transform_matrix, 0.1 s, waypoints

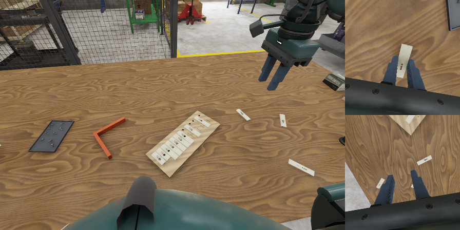R 421 -338 244, 0 0 -100, 100 -3 0, 34. L 474 557 42, 0 0 -100, -70 -71 0, 19. Base. Camera 109 -13 484, 68 -12 -72, -17 -99 0
right matrix: 0.029 1.000 -0.001 0.421 1.000 -0.029 0.003 -0.338 0.003 -0.001 -1.000 0.244; gripper: 0.034
left matrix: 0.713 -0.701 0.002 0.474 -0.701 -0.713 0.001 0.557 0.000 -0.002 -1.000 0.042; gripper: 0.019
base: 0.000 0.000 0.000

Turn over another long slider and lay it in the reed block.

right matrix: 0.003 1.000 0.001 0.422 1.000 -0.003 0.016 -0.332 0.016 0.001 -1.000 0.244; gripper: 0.074
left matrix: 0.709 -0.705 0.002 0.473 -0.705 -0.709 0.001 0.551 0.000 -0.002 -1.000 0.044; gripper: 0.014
base: 0.000 -0.001 0.000
